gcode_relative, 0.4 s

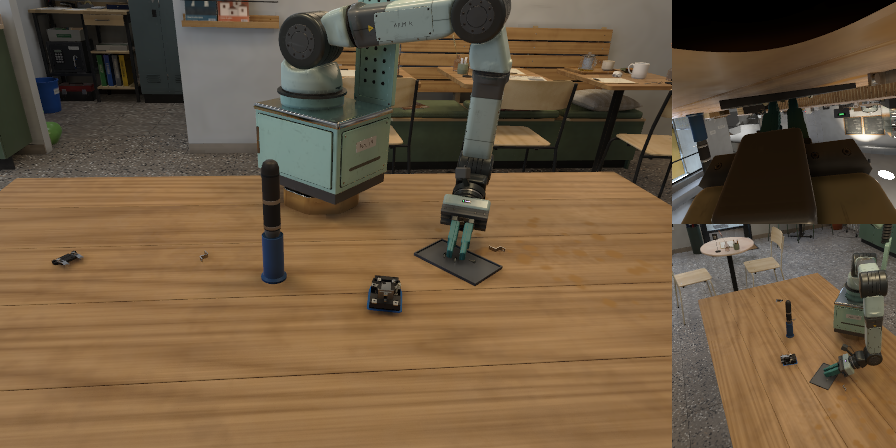R 45 401 22, 82 29 -50, -34 94 0, 14. Camera 868 742 508, -70 -55 -45, -63 77 3

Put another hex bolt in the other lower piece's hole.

G91 G1 X0.0 Y0.0 Z-0.5 A0.0 B0.0 C0.0 S0.2
